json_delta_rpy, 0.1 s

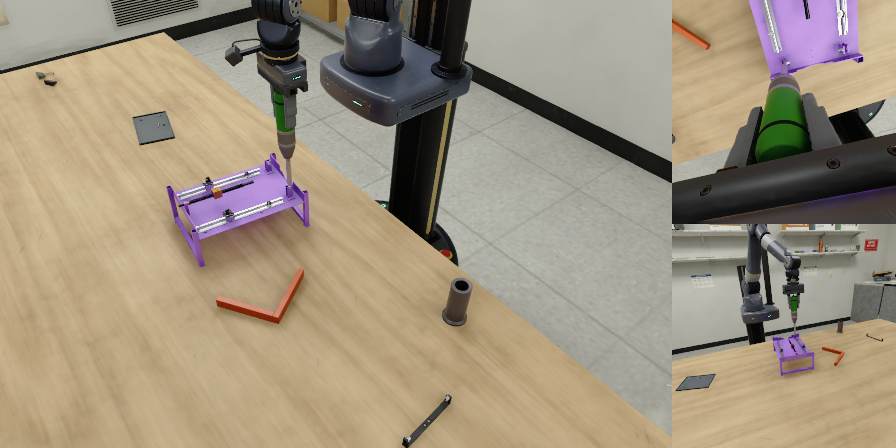R 442 181 279, -1 0 -100, -8 -100 0, 36. Base. Camera 935 977 842, -46 -58 -67, -79 61 1

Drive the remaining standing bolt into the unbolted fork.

{"arm": {"grip": 0.00}}
